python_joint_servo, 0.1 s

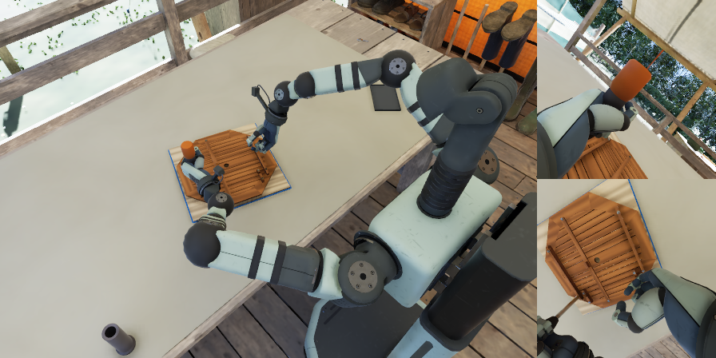R joints 122 6 51 75 26 -40 97, 570 78 140, 11 91 -40, 0 -40 -92, 6, tips 15 26 91, 15 53 92, 5 37 62, -8 34 55. L joints 113 40 23 100 -49 44 11, 655 205 169, 69 -72 6, -72 -69 -2, 0, tips 30 -53 86, 17 -31 58, 5 -30 57, -8 -28 51. Torso joints 584. Base. Camera -74 531 994, 48 -39 -79, -66 -75 -4
right.servo_j([2.133, 0.105, 0.893, 1.306, 0.446, -0.695, 1.690])
right.gripper.move(0.006)
right.move_thumb(0.015, 0.026, 0.091)
right.move_index(0.015, 0.053, 0.092)
right.move_middle(0.005, 0.037, 0.062)
right.move_ring(-0.008, 0.034, 0.055)
left.servo_j([1.970, 0.697, 0.397, 1.745, -0.853, 0.772, 0.189])
left.gripper.move(0.000)
left.move_thumb(0.030, -0.053, 0.086)
left.move_index(0.017, -0.031, 0.058)
left.move_middle(0.005, -0.030, 0.057)
left.move_ring(-0.008, -0.028, 0.051)
torso.move(0.584)
base.move(0.000, 0.000, 0.000)

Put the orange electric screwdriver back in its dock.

right.servo_j([2.132, 0.104, 0.893, 1.302, 0.446, -0.697, 1.690])
right.gripper.move(0.007)
left.servo_j([1.947, 0.692, 0.398, 1.733, -0.880, 0.772, 0.184])
left.gripper.move(0.001)
left.move_thumb(0.028, -0.055, 0.085)
left.move_index(0.017, -0.039, 0.047)
left.move_middle(0.004, -0.039, 0.048)
left.move_ring(-0.009, -0.038, 0.045)
